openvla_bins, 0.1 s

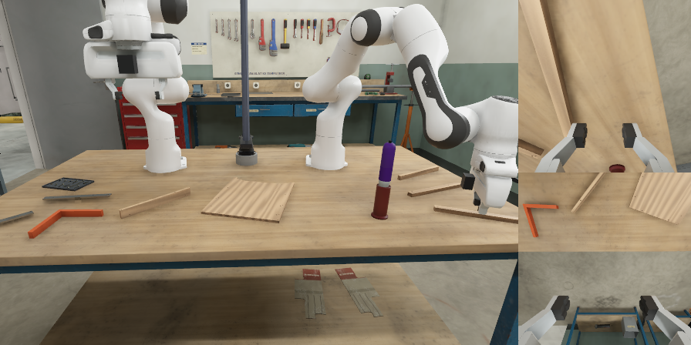R -274 -179 688, 0 94 33, 100 -2 4, 80. L 601 89 824, 0 94 34, -39 31 -87, 40. Camera 1186, 0 -94 -33

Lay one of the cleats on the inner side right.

128 128 128 128 128 128 255 128 128 130 128 128 128 112
